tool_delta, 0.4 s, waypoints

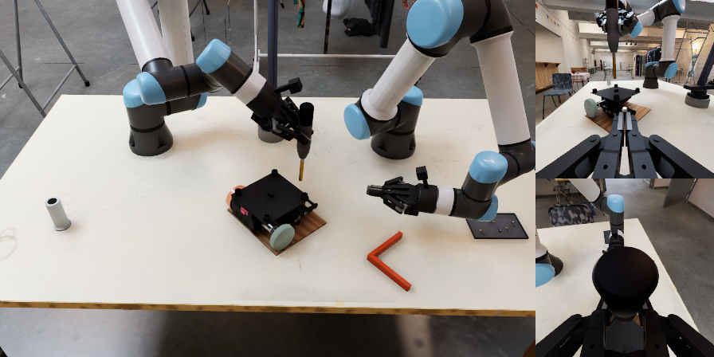R 85 624 898, 75 64 -16, -21 1 -98, 33. L 289 808 892, -98 -3 19, 19 0 98, 2. Camera 937, 0 65 76, 100 0 0

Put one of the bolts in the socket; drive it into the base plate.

R558482560500501499490 L500500500500500500498
